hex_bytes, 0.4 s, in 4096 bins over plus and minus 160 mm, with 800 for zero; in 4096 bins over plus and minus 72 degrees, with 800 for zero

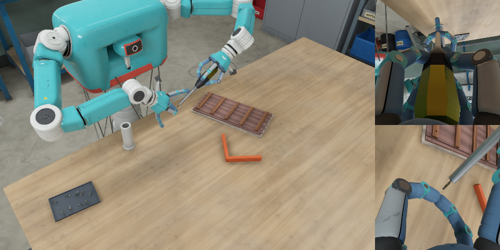R -49 804 964, 63 68 38, 51 0 -86, 0, tips 0 -5 110, 87 0 116, 0 4 110, -86 0 116. L 60 711 1031, -70 58 -42, 71 49 -51, 26, tips 0 21 120, 21 0 121, 0 -18 120, -18 0 120. Base. Camera 903, 0 68 73, 100 0 0

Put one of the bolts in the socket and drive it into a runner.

800800800800800800FFF800800800800800800800800800800800800800800800800800800E87800800800800800800800800800800800800800800800
